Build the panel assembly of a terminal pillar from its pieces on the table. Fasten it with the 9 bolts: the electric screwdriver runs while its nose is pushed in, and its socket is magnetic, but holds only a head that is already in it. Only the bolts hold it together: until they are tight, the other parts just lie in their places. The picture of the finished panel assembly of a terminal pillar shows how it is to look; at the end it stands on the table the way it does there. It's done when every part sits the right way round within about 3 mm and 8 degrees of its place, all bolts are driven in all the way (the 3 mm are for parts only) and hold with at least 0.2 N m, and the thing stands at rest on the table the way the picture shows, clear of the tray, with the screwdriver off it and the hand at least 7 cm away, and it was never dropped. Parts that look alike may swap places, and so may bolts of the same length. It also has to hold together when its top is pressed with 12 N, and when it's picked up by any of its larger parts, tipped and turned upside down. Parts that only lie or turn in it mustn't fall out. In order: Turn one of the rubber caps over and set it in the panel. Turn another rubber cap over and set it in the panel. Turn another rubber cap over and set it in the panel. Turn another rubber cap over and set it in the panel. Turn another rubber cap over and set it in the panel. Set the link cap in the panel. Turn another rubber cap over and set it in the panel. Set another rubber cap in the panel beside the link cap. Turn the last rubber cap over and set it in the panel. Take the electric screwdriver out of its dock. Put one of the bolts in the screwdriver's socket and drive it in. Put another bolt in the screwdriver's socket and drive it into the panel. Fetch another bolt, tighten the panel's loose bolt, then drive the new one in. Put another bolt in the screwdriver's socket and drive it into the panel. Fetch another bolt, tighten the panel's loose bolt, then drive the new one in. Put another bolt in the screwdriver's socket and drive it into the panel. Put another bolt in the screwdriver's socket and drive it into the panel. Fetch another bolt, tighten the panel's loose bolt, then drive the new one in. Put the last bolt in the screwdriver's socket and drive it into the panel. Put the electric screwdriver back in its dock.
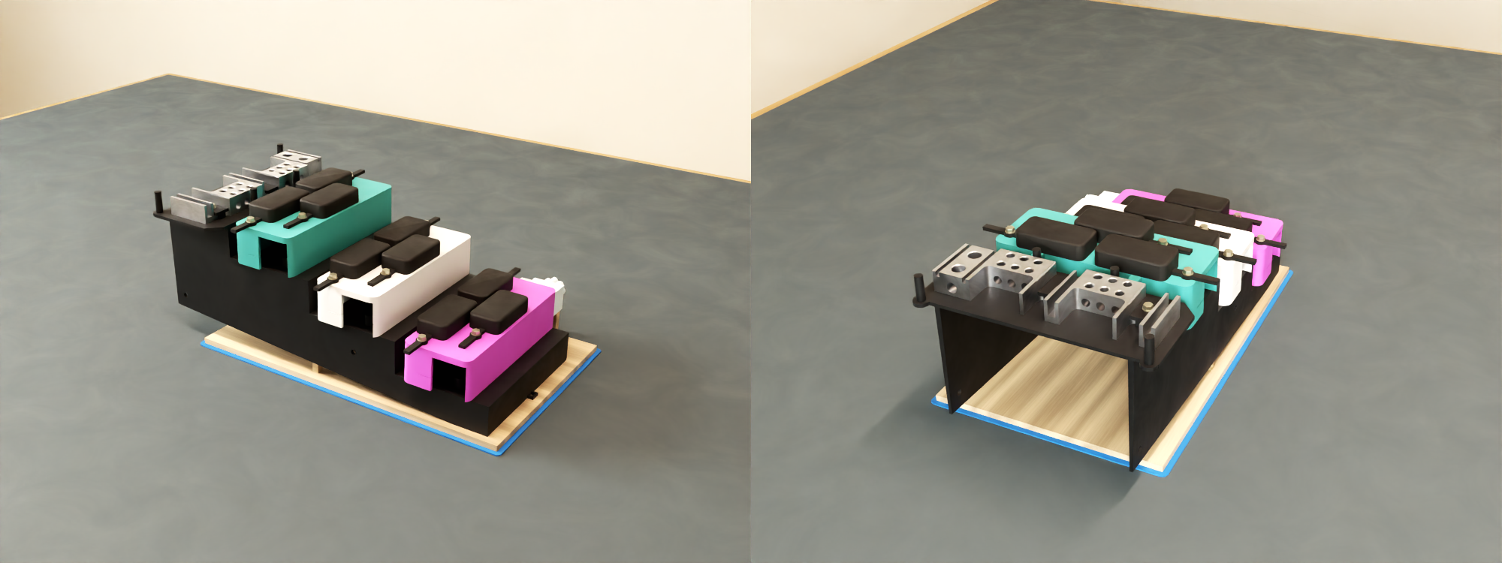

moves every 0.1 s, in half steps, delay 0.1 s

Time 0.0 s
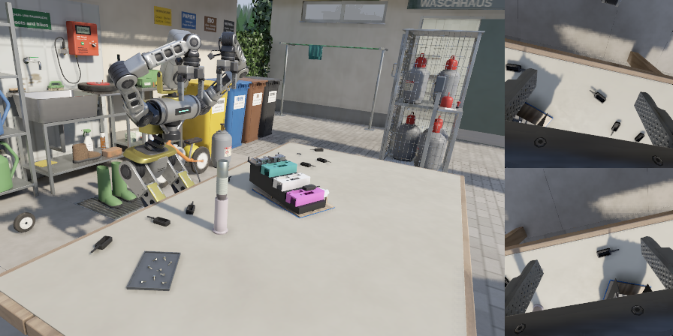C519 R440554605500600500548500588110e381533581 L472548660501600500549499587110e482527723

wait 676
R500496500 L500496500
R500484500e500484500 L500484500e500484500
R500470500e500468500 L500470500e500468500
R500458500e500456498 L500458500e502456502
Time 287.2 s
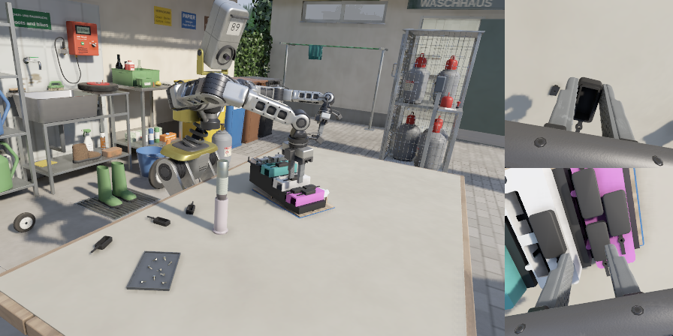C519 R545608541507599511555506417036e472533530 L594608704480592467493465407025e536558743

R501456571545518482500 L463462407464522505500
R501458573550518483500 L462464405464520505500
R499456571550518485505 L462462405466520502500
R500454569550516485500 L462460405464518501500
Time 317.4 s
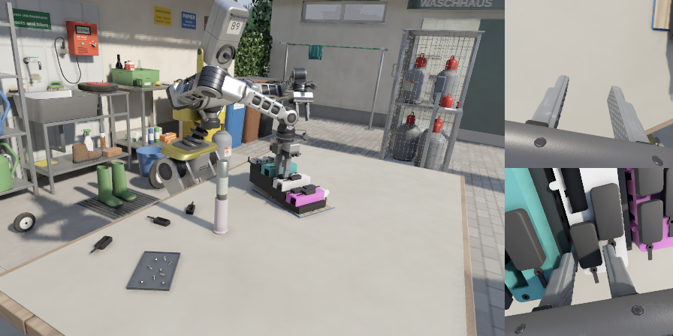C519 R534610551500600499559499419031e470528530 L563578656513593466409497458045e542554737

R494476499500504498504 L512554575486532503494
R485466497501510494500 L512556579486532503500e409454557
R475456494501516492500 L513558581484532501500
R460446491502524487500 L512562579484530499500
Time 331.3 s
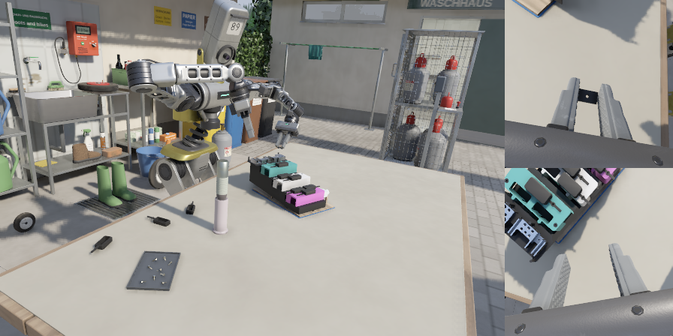C519 R504573547534594500501500400044e418528521 L537608645465572440414500551022e532555747

L460480416500508500500e559530434
L455478419498508500500
L455482421498508500500
L457484418498506502500
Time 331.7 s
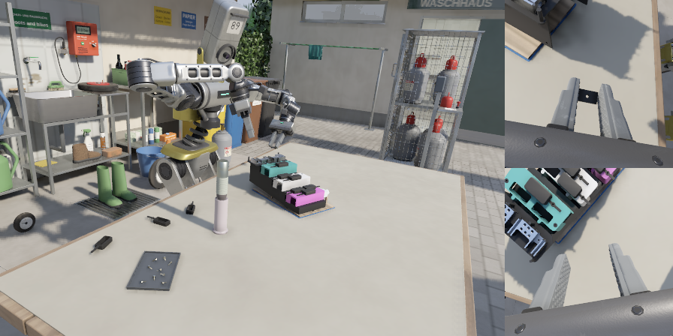C519 R504573547533594500501500400044e418527521 L528604626462572442417501556022e545562732

L458482416500506502500e549516404
L456480415500508500500
L458478414498508500500
L458478416498508500500
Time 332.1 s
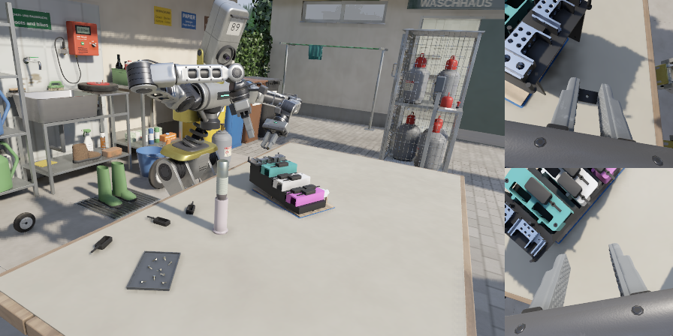C519 R504573547534594501501500400044e418528521 L518600607458571444420500560022e556567711

L454480417498508500500
L452482417498506500500
L460488426498506500500
L469498441498506500500
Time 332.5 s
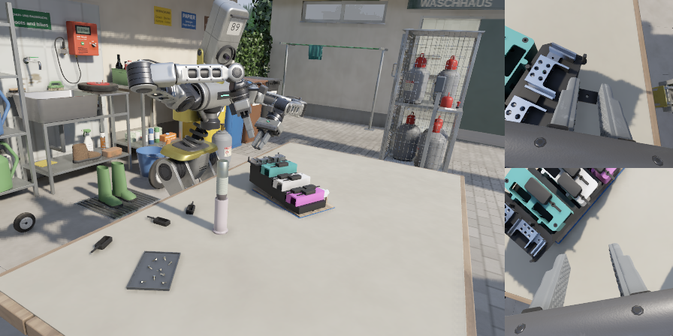C519 R504573546534594500501500400044e418528521 L508596589454571446424500565022e559567687

L480508457498504500500e495500452
L487514472
L495514485
L499514494
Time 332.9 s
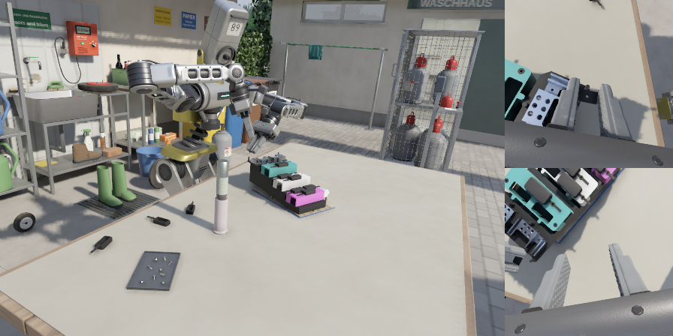C519 R504573547534594501501500400044e418528521 L504598580453570447426500567022e558568676

L502510500
hold
hold
hold
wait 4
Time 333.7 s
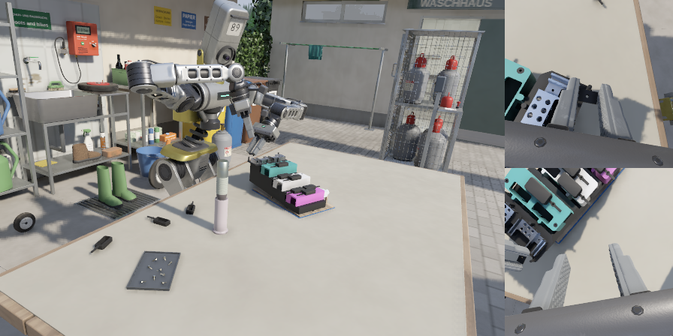C519 R504573547534594501501500400044e418528521 L504599580453570447425501567022e558569675

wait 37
L500502500
L502506500502502500500
L504510501
L502512502
L502510500500500502500
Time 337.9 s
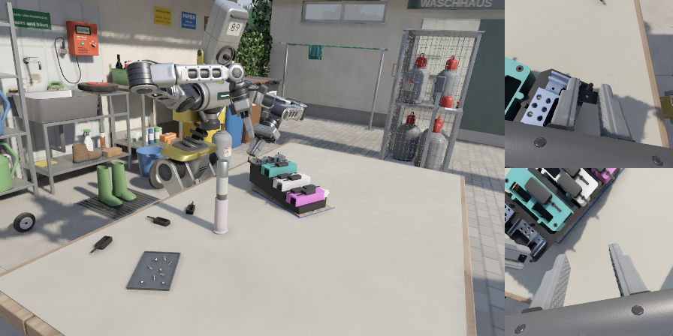C519 R504573546534594501501500400044e418528521 L505601580452571448426500567022e558569675

L502506498
L500504498
hold
L498500498
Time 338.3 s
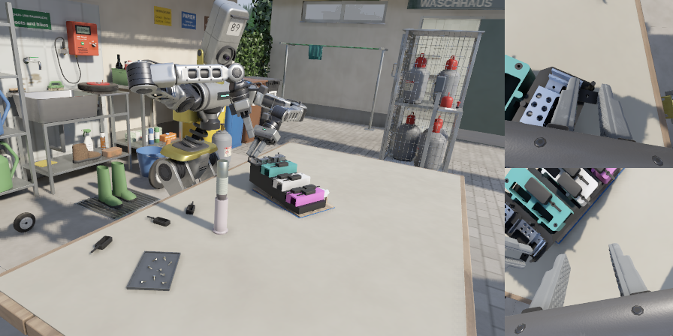C519 R504573547534594501501500400044e418528521 L505602580452570448426499567022e558570675

L498500498500504500500
L500500498500508500500
L501500496500514500500
L501500496500520500500
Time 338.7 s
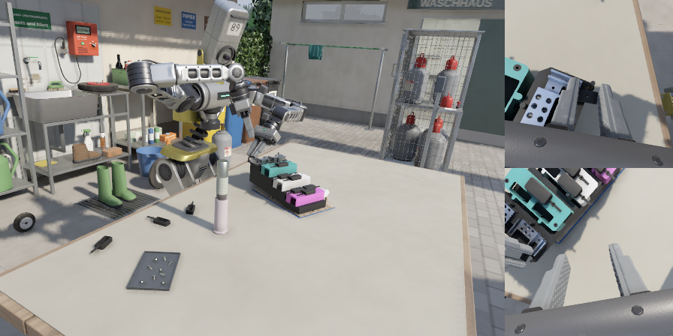C519 R504573547534594501501500400044e418528521 L505602580450571450429499570022e558571675

L503500495498520500500
L503500495498518500500
L505500495498512500500
L504500497500508500500
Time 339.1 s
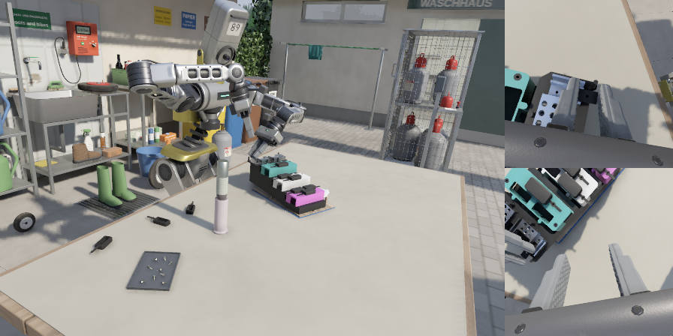C519 R504573547534594501501500400044e418528521 L506602579443571458440499580022e557571672

hold
hold
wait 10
L502500498
L506500491
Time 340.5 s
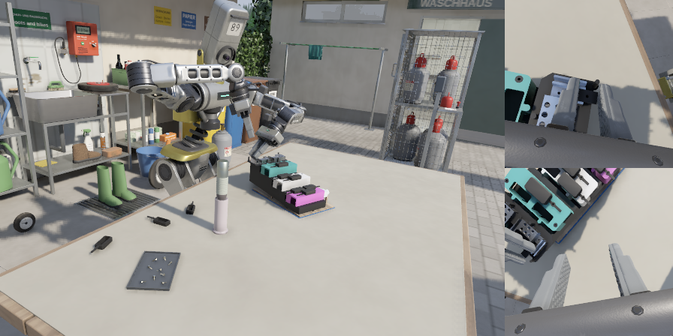C519 R504573547534594501501500400044e418528521 L506602579442571459441499581022e556572671

L510500486
L511502482
L513502481
L515500481
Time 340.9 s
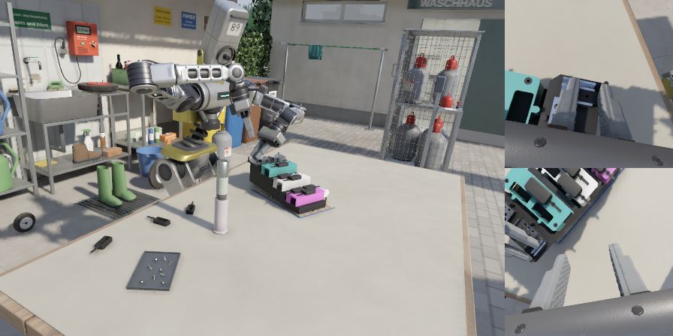C519 R504573547534594501501500400044e418528521 L508602576442571459442499581022e556572669

L511502484
L506504491
L504504497
hold
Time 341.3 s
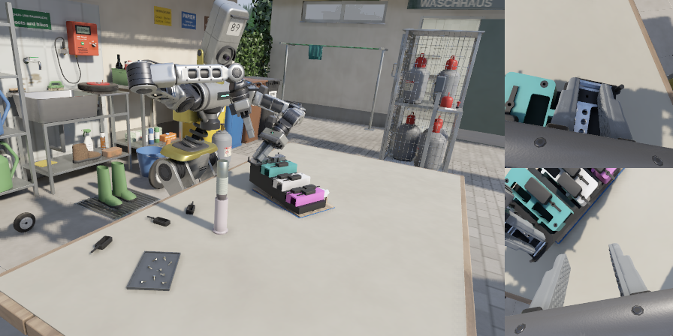C519 R504573546534594501501500400044e418528521 L510603573442571459442499581022e555572666

L502502498
hold
hold
hold
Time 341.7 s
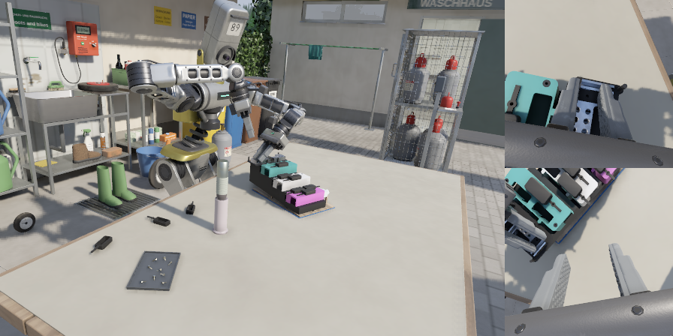C519 R504573547534594501501500400044e418528521 L511603573442571459441499581022e555572666

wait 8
L498500500500500500515
L498500500500500500505
hold
L500502500
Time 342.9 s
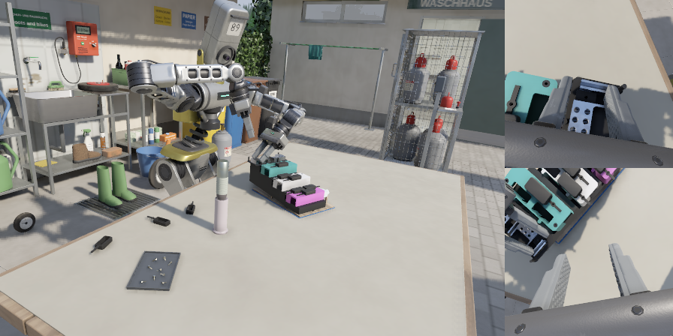C519 R504573547534594501501500400044e418528521 L510603573442571459442499581027e555572666

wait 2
L502504498
L503504495
L505502495500500500491
L505502493
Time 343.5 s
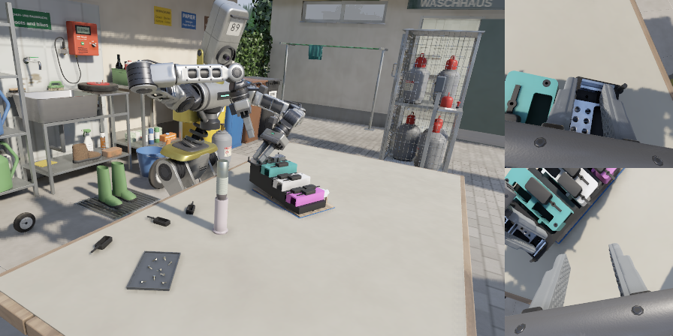C519 R504573547534594500501500400044e418528521 L511603573442570459442499581027e555572666

L505502493500500498500
L505502495
L503502493
L505502493
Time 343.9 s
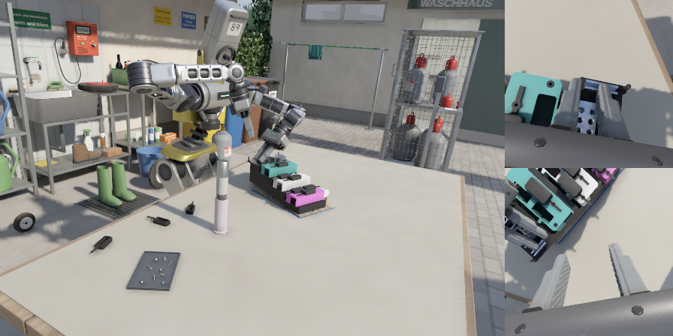C519 R504573547534594501501500400044e418528521 L511603572442571459442499581019e555572665

hold
L505502495
L505500495
L505498495
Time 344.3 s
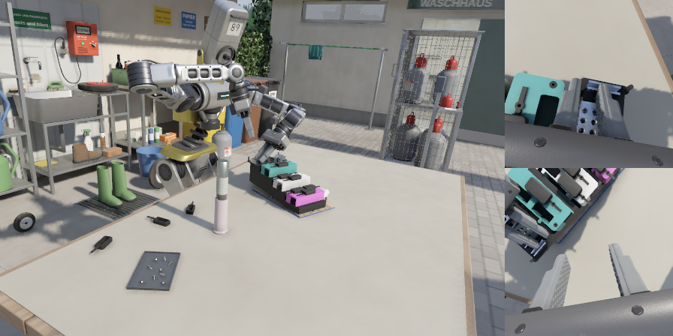C519 R504573547534594501501500400044e418528521 L512603571442571460442499582019e554572664

L502492498500500500516
L497486505
L492484510
L494490509
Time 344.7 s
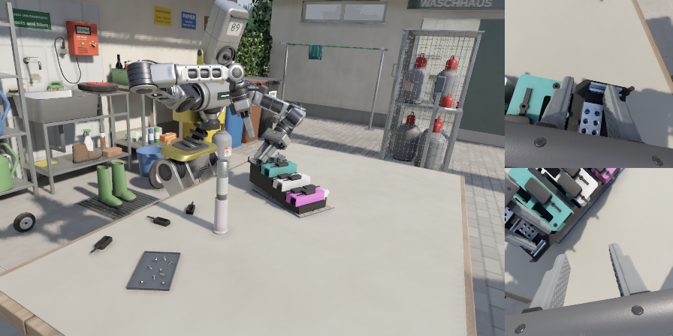C519 R504573546534594501501500400044e418528521 L512602571442571459442499581034e555571664

hold
hold
L500500500
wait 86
L500494500
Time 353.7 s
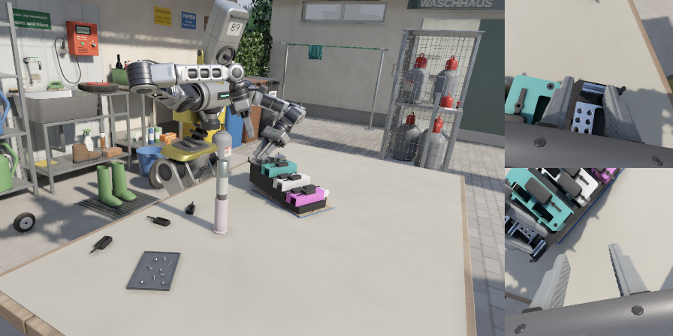C519 R504573547534594501501500400044e418528521 L511601572442571459442499581034e555570665

L502486502500498500500
L508478511504494499500
L516472523510490498505
L528470542515480495500
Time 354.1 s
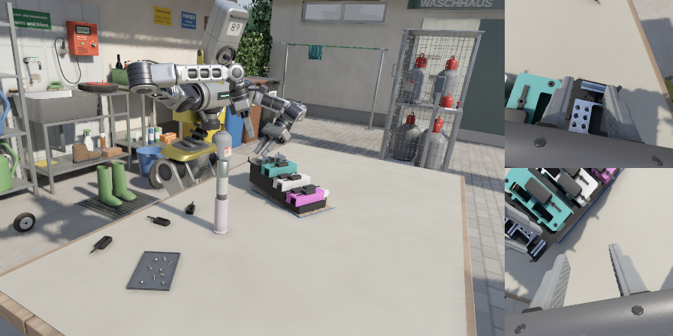C519 R504573547534594501501500400044e418528521 L513597574444572459439497580034e556569666

L537472558521472494500
L546476573526466495500
L553478580526462495500
L553478580525458493500
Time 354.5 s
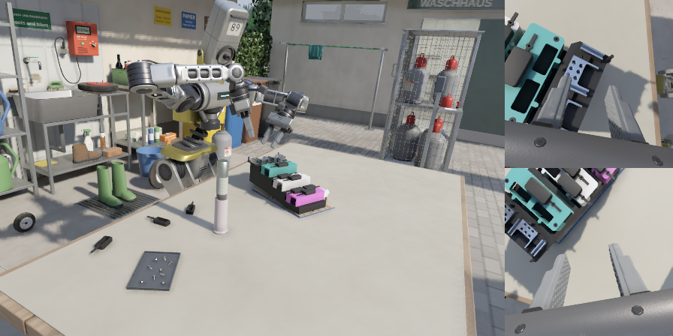C519 R504573547534594501501500400044e418528521 L522591587456580460423488562039e560560677

L551478578525456491500e505450572
L556478581521456492500
L561476587519456492505
L561476588517454493500
